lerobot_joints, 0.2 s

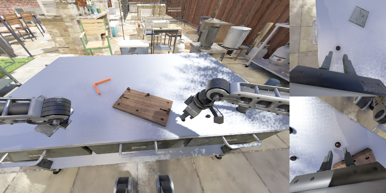R joints 74 65 -90 123 -109 67 19, 394 -217 39, 20 17 -97, -66 75 0, 33. L joints 102 64 -129 131 -130 98 144, 349 376 61, 20 61 -77, 95 -30 0, 33. Torso joints 334. Base. Head -2 45. Camera 121 -3 450, 71 -3 -71, -4 -100 0
{"right_j1.pos": 73.7, "right_j2.pos": 65.2, "right_j3.pos": -89.8, "right_j4.pos": 122.6, "right_j5.pos": -108.8, "right_j6.pos": 67.1, "right_j7.pos": 18.7, "right_grip.pos": 30, "left_j1.pos": 101.7, "left_j2.pos": 64.0, "left_j3.pos": -128.6, "left_j4.pos": 130.6, "left_j5.pos": -129.5, "left_j6.pos": 97.5, "left_j7.pos": 144.1, "left_grip.pos": 30, "t1.pos": 334.2, "forward.pos": 0.0, "left.pos": 0.0, "turn_left.pos": 0.0, "pan.pos": -2.4, "tilt.pos": 44.9}

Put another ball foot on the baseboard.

{"right_j1.pos": 73.4, "right_j2.pos": 65.0, "right_j3.pos": -89.9, "right_j4.pos": 122.7, "right_j5.pos": -109.2, "right_j6.pos": 66.9, "right_j7.pos": 19.0, "right_grip.pos": 30, "left_j1.pos": 101.7, "left_j2.pos": 64.0, "left_j3.pos": -128.6, "left_j4.pos": 130.6, "left_j5.pos": -129.5, "left_j6.pos": 97.5, "left_j7.pos": 144.1, "left_grip.pos": 30, "t1.pos": 334.2, "forward.pos": 0.0, "left.pos": 0.0, "turn_left.pos": 0.0, "pan.pos": -2.4, "tilt.pos": 44.9}
